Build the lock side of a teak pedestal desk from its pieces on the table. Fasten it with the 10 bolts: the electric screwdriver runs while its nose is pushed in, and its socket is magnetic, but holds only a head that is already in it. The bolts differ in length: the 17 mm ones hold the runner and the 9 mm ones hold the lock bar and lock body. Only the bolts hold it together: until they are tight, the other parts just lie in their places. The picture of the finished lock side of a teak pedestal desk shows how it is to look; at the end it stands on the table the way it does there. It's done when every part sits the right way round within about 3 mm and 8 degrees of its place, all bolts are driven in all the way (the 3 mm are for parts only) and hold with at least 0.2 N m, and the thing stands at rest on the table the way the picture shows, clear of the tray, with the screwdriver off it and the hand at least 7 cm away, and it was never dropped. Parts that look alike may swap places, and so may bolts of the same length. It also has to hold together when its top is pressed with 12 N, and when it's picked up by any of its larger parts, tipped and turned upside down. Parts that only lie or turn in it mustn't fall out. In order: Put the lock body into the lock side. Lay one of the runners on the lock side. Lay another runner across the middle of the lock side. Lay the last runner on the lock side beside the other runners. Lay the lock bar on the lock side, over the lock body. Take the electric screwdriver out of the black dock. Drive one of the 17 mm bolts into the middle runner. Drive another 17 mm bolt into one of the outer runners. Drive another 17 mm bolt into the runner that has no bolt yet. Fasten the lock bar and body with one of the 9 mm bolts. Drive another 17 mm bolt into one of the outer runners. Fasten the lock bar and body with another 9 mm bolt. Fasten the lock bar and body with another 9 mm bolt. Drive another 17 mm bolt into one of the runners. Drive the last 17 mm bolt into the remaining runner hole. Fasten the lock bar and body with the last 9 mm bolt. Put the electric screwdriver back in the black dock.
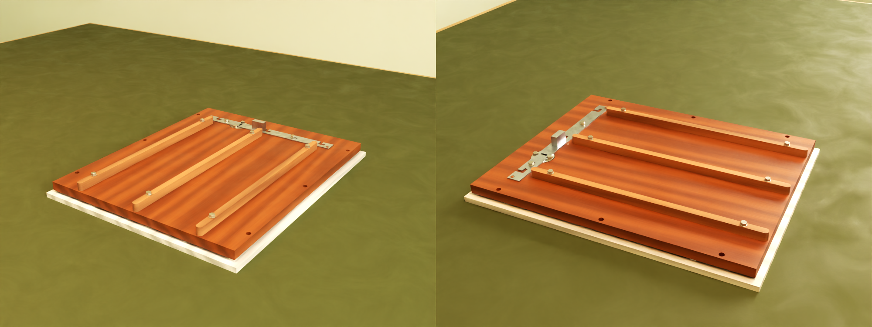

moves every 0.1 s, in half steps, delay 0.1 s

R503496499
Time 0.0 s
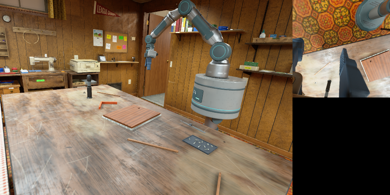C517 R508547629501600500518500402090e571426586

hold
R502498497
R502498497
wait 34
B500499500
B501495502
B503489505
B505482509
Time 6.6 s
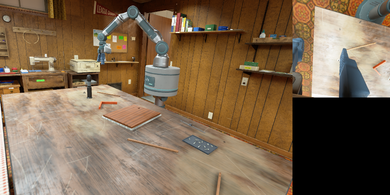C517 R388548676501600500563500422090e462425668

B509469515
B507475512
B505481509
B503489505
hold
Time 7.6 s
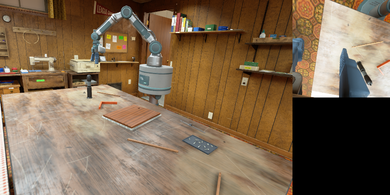C517 R376548678501600500566500425090e452426673

hold
hold
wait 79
R501496498500502500495
R497496493497510501500
R492494487496518499491
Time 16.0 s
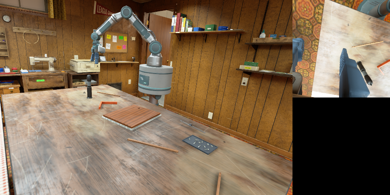C517 R375547677501600500564499423087e452426672

R487492484494528498500
R485492483489536498495
R483494482488544497500
R481494482486548496495
R479492481487548494500
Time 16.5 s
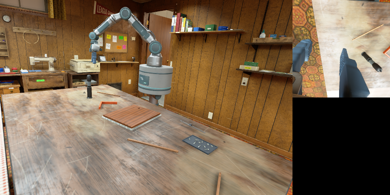C517 R370546673502600491535490407072e449429673

R482492483486550493495
R485494483485550490500
R484494484485550490495
R482494483485548490500
R483494482484548487495
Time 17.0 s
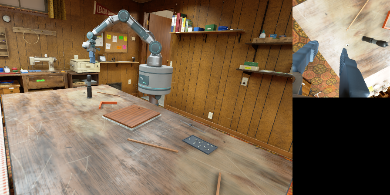C517 R364545668504597475486476404056e445434675

R485492480486548486500
R483492482484548484495
R485492483484548484500
R487492484482548483495
R484492484483546482500
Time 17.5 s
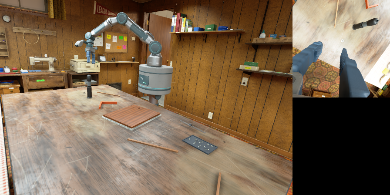C517 R360544664504592462447470421048e441439678

R484492484483544479496
R484494484483544479500
R485494483483544479500
R485492483483540479500
R483492482485536480500
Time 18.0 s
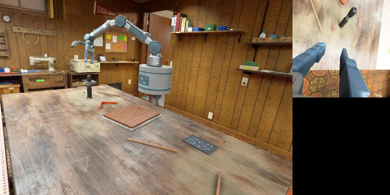C517 R355543659504584446414475455044e438445681

R485492483486530481500
R487492484487526484500
R486492486487522487500
R488494485489520488500
R492492487492516490500
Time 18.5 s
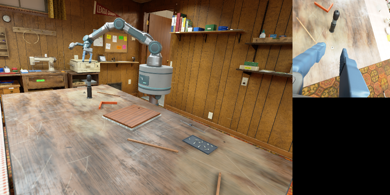C517 R351542656503578437404483476044e435450682

R495494489493512493500
R497494493
R501496498498502499500
hold
hold
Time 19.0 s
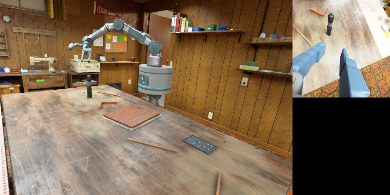C517 R350541654502576435403486482044e434452683

hold
R503498499
R503502499
R503512499e496524499
R503522499
R504532501e497546501
R503536499e497552501
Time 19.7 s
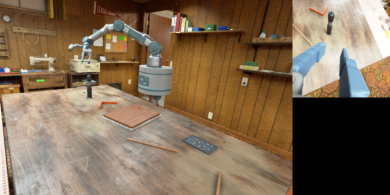C517 R349545654502576435403487481044e434456683

R504550501e498566499
R503554499e500570500
R504562501e500578500
R504568501e501586498
R504572501e503592499
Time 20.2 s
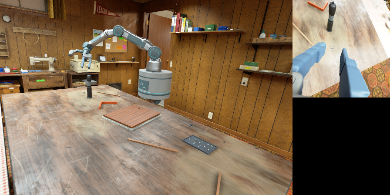C517 R349562655502576435403487481044e433470683

R503572499e507598497
R504574498e509604497
R506576499e514610497
R506574499e517612497
R504570501e521614497
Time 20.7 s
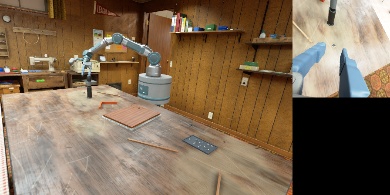C517 R349582655503575434403487481044e430488683

R506568499e525614495
R506562499e528612495
R506554499e531608494
R507548500e531602494
R507540500e533596493
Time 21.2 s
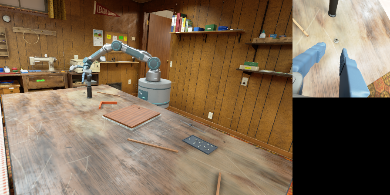C517 R349597654504575434403488480044e429503683

R506530499e533586493
R506520499e532576492
R506510499e531564494
Re528552495
Re522544496
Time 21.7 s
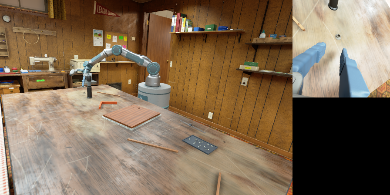C517 R349604654503575434403487481044e431511683

Re517536497
Re511530498
hold
hold
hold
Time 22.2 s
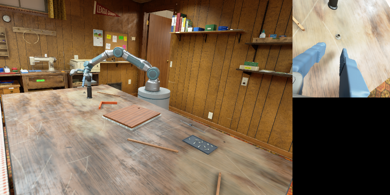C517 R350604654502576435403487481044e434514683

hold
hold
hold
hold
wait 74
R506496492496500499503
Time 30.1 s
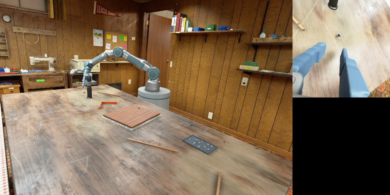C517 R350604654502576435403486481044e434514683

R509496479488498497503
R515496467479498491494
R517494461469498489500
R516490458465498488492
R516490462462498489500
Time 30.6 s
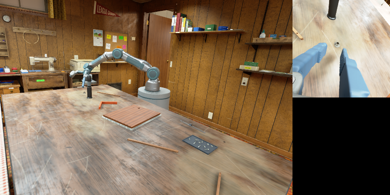C517 R352603645509559419402490482039e431520683

R514492464463496490500
R514494468468496491497
R512494472473496494500
R511496473477498494500
R509500479482498495500
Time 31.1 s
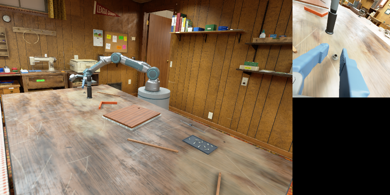C517 R355602638514538409402492482036e427530684

R507506486488498497500
R506506494
R504500498497500501500
hold
hold
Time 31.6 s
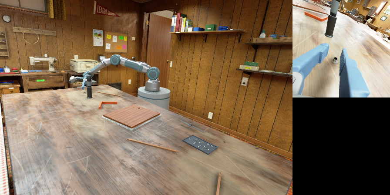C517 R355604637515532407402493481036e426534684

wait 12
R503498499500500500494
R503500495
R502500489
R503502485500500500505
R503504488500500500494
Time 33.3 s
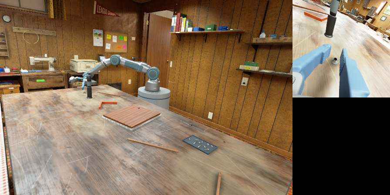C517 R355604635516532407402493481030e426534683

R504506493
R503506495
R503508495
R502508497
R503508499
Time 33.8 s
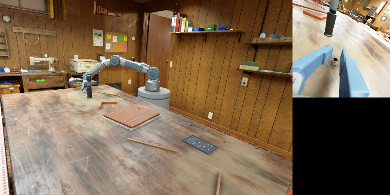C517 R356607633516532407402493481024e426536682

R503508499
R503506499
R503504499
R503502499
hold
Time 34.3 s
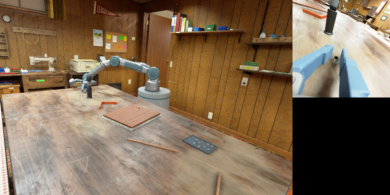C517 R355609633516532407402493481024e425537682

R504500501
R504500501
R502502501
R500502500
R503502499
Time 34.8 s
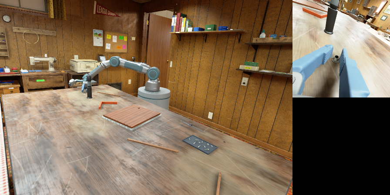C517 R355611633516532407402493481024e425538682

R503500499
R503500499
R503502499
R503502499
R503496499
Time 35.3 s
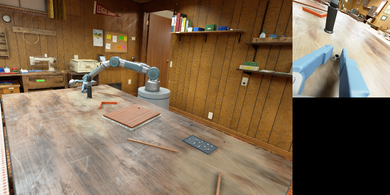C517 R355611633516532407402493481024e425539682

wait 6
R503498499500500500492
R504498501
R504498501500500500485
R506500502
R504502501
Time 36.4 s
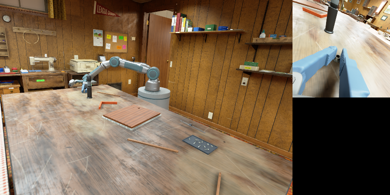C517 R356611633516532407402493481013e425539682

R506502502
R506502502500500500495
R506502502502500501504
hold
hold
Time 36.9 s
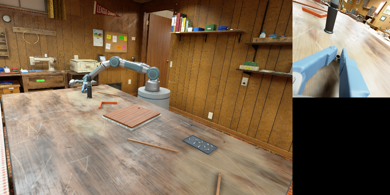C517 R356611633515532406402492482013e425538682

hold
hold
hold
hold
hold
hold
hold
R504502501
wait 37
R504500501
R504498501
R504494501506500502500
R503492502515500503500
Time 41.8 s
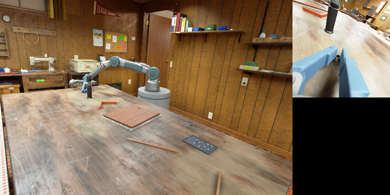C517 R356611634515533407402493482013e425537682

R502492504523502506500
R501494506529502507500
R499496509532502507500
R496498509535502509500
R495498511537502510500
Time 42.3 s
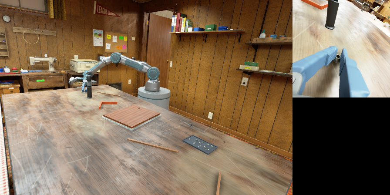C517 R355611635512553416402492481013e429524679

R494498513540504512500
R491498518540504512500
R489496519540504515500
R491496521540504515500
R491496521542506516500
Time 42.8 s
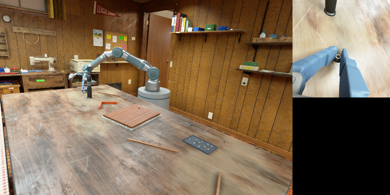C517 R353611640501580441403487481013e434511673

R491500518542506516500
R491500518539506517500
R491502518538508516500
R492500519537508517500
R494500516535508516500
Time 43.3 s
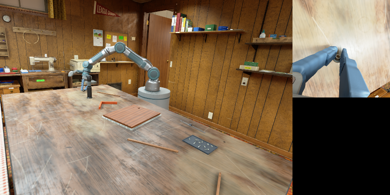C517 R350612645486595471404480482013e440501665

R496500514532508517500
R495500511529506514500
R498500506524506514500
R501498503516506508500
hold
